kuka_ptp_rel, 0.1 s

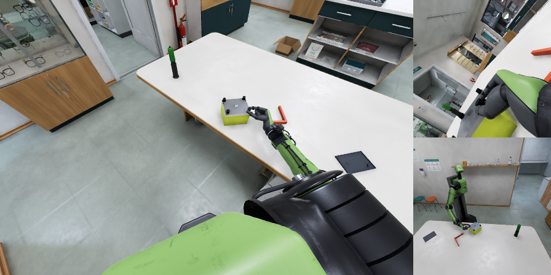R joints -1 40 63 29 130, 548 -450 863, 79 61 0, 61 -79 0, 5, tips 15 32 124, 16 59 126, 6 44 66, -10 41 58. Torso joints 692. Base. Head -22 56. Camera 116 -27 1435, 52 -21 -83, -38 -93 0

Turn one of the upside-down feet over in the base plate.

PTP_REL {A1 -0.36, A2 0.87, A3 0.84, A4 -0.19, A5 -0.24}
GRIP(0.0)
